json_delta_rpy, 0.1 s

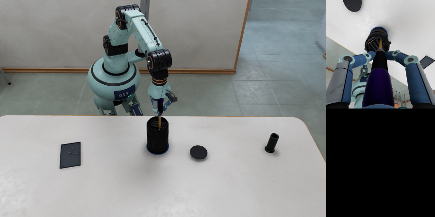R 558 -79 284, -3 2 -100, -37 -93 0, 21, tips 0 -20 145, 16 10 145, -15 9 145. Base. Camera 1341 -573 1109, -62 41 -66, 54 84 1

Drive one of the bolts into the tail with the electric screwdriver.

{"arm": {"position": {"x": 0.0, "y": -0.1, "z": -2.1}}}
